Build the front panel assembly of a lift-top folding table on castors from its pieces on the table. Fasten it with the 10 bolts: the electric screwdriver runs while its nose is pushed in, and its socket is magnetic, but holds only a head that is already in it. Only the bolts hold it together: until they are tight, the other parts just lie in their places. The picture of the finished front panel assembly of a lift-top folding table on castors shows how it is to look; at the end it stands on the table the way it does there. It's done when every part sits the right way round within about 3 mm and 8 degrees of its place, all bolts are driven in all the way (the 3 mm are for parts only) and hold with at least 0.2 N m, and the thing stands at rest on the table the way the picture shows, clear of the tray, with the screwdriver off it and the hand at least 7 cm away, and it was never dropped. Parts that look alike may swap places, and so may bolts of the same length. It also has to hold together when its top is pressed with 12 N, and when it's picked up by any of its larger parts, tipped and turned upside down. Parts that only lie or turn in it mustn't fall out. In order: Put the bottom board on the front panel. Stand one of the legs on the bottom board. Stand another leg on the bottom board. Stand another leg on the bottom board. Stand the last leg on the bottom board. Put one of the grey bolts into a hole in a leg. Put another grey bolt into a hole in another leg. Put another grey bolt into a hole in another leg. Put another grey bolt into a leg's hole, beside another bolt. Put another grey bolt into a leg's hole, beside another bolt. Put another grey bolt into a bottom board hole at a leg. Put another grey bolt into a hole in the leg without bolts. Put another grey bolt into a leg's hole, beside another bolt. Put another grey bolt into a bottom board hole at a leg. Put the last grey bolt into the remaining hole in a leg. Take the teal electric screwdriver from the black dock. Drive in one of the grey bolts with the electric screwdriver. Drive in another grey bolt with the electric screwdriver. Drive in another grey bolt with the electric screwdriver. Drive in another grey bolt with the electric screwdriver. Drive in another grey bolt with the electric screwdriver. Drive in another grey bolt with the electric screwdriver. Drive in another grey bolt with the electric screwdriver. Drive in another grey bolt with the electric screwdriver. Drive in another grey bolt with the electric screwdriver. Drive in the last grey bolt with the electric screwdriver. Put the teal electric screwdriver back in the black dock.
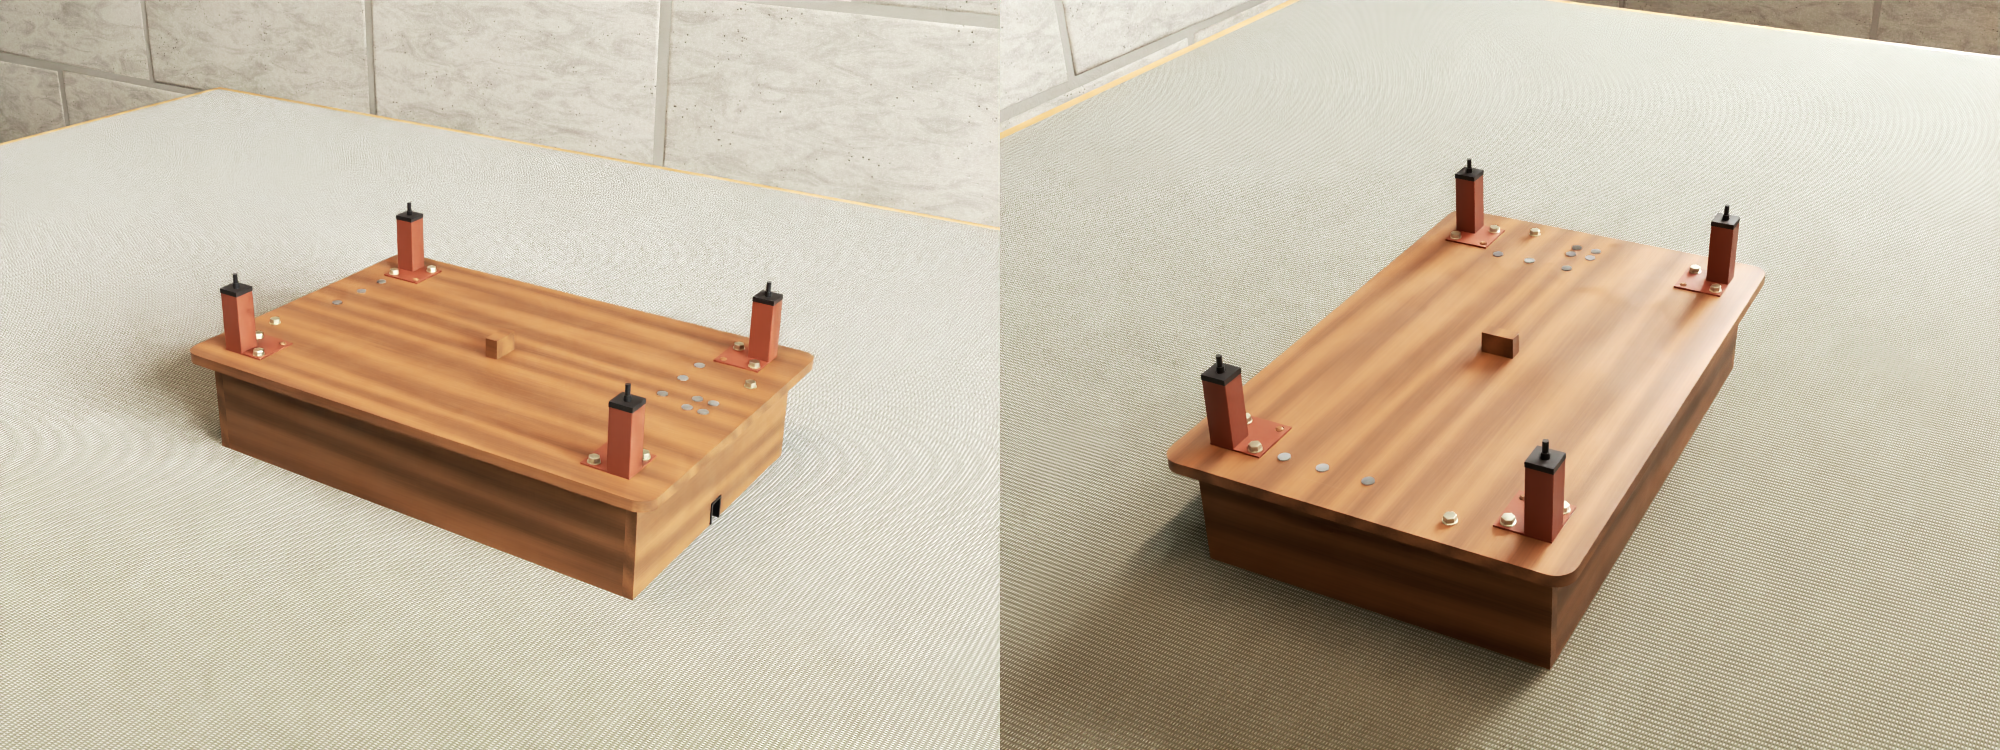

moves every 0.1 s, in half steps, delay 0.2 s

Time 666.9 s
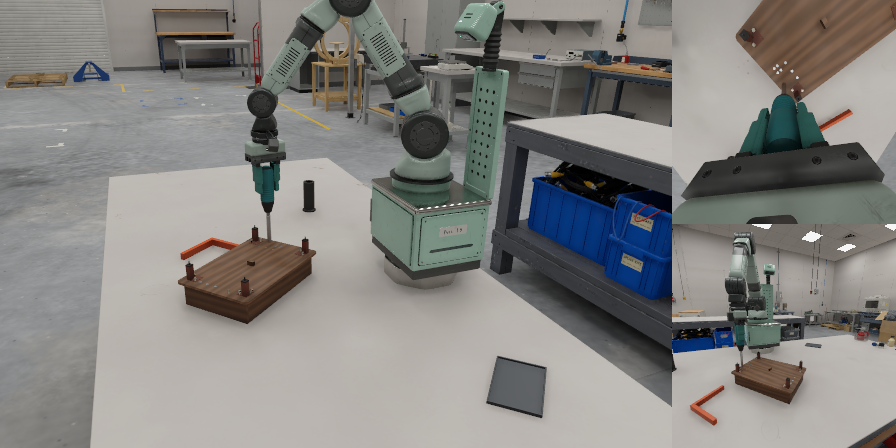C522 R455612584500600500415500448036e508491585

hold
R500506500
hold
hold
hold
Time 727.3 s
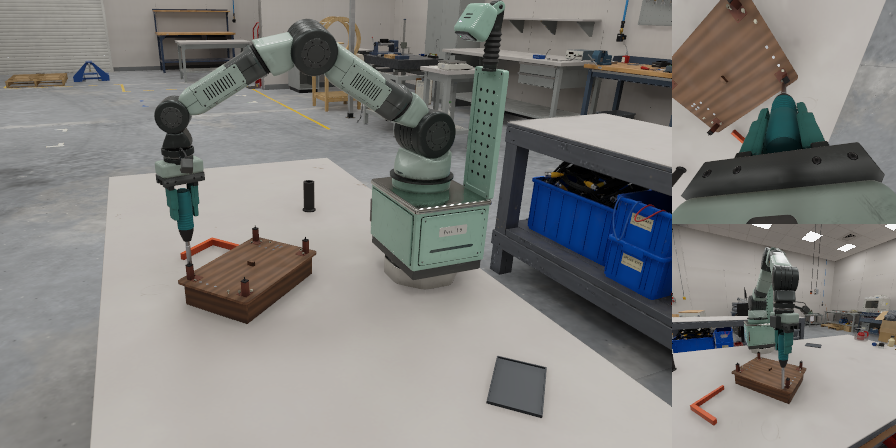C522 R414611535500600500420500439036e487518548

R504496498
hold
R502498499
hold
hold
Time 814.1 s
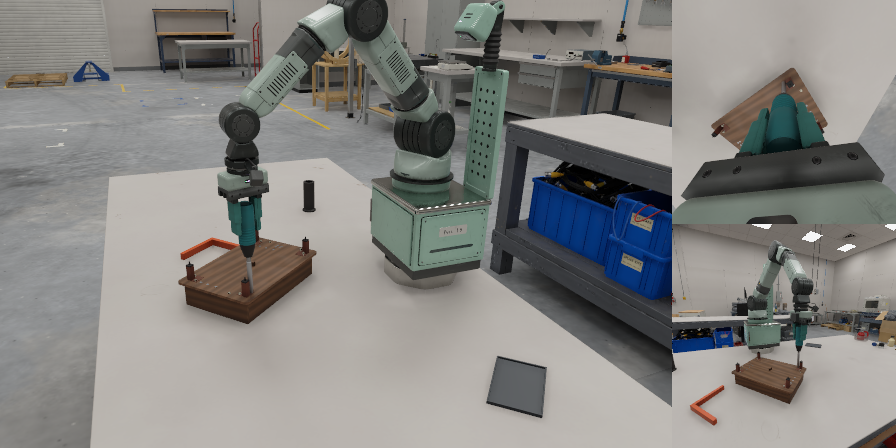C522 R452611514501600500421501439036e510501539

hold
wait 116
R502500505496500502500
R504500514490500502500
R505502526479500503500
R506504539469500505500
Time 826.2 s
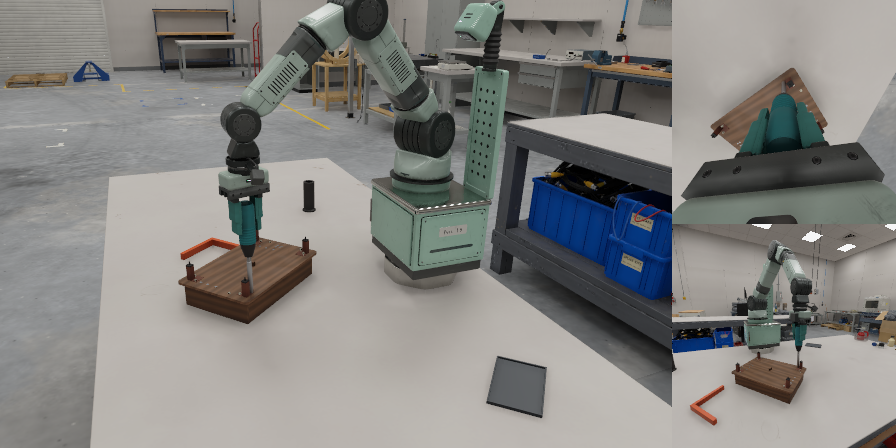C522 R453611516499600497421497439036e510499542

R506510543467500504500
R506512543467500504500
R506510539472500506500
R505506537476500506500
R505488541488500503500
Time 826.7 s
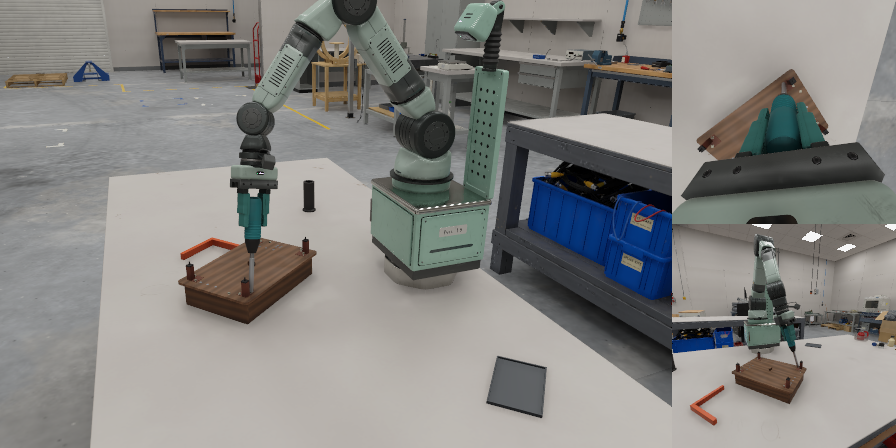C522 R454613526495594466422475443036e506494565

R508464549502502499500
R525454552514500496500
R538456557520500496500
R546464560526502495500
R549472561530502493500
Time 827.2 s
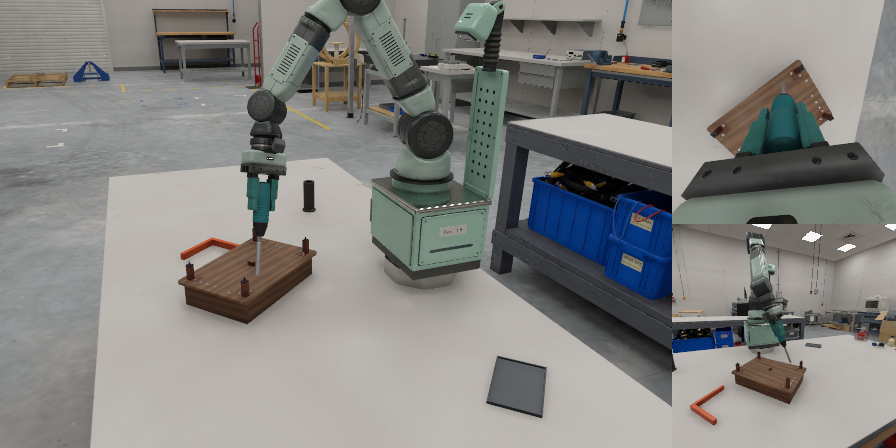C522 R460605540495595468421476443036e515488571

R545482557530500493500
R542488556528498494500
R538492551524498496500
R535496546521500497500
R529496542514500498500
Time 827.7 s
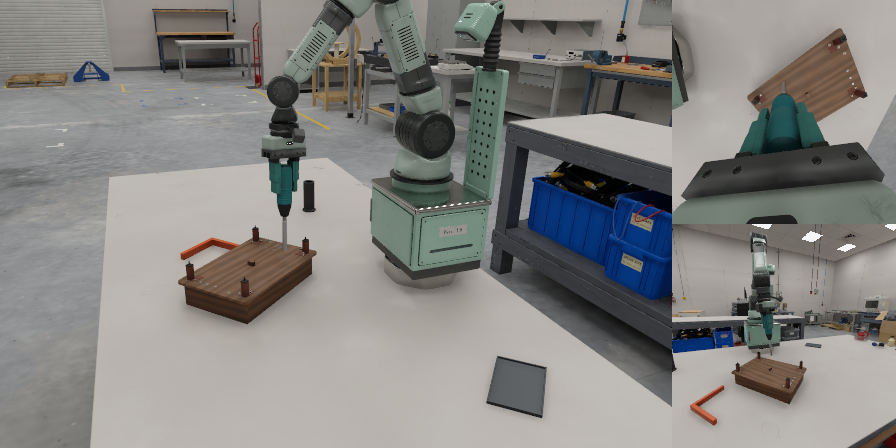C522 R472601555500600493421495439036e527483569

R524498540508500499500
R521504528
R515510515
R510506509
hold
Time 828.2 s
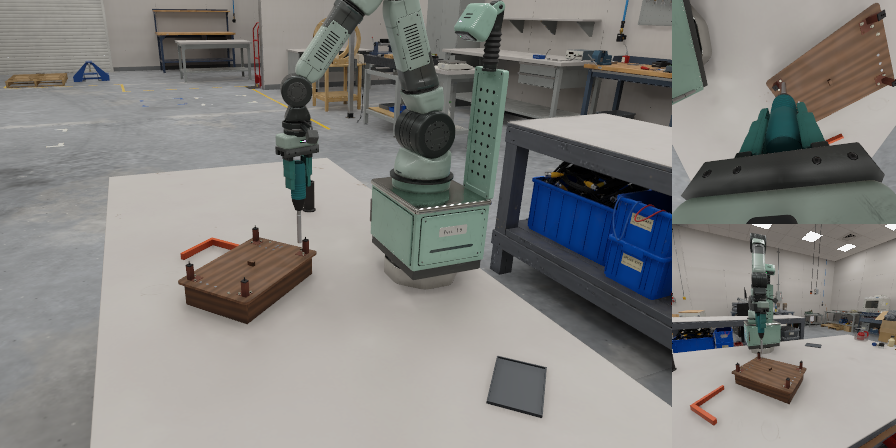C522 R478602563500600500421500439036e531482571

R500498500
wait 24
R500500500
R503504501
R504508500
R504510500
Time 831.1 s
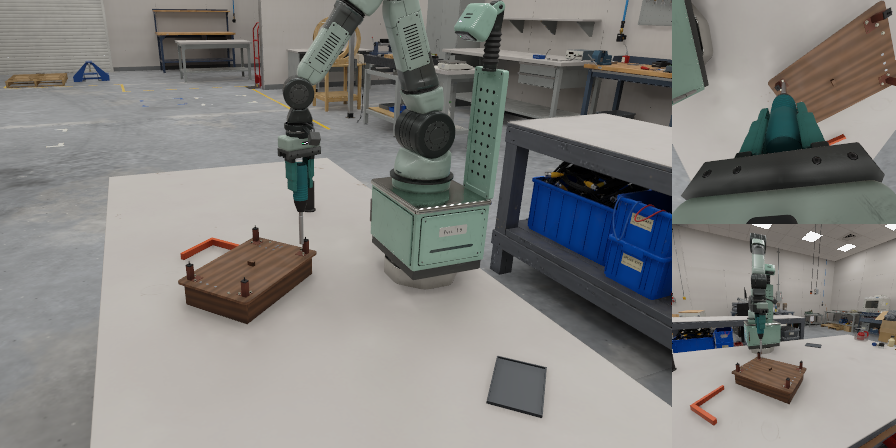C522 R479603564500600500421500439036e530482571

R503510501
R501508502
R500508500
R500508500
R500510500
